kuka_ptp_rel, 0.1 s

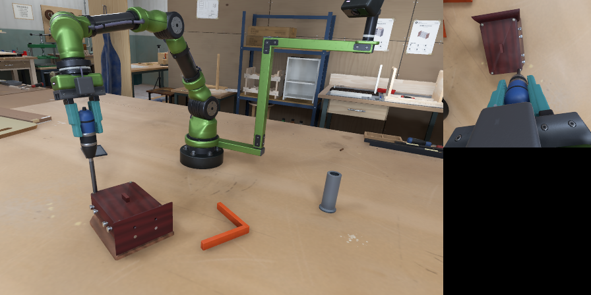R joints 15 27 7 73 -19 94 -108, 480 -33 241, 6 21 -98, 94 -34 -1, 36. Camera 928 512 450, -85 -39 -35, -44 90 5

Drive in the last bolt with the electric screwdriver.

GRIP(26.1)
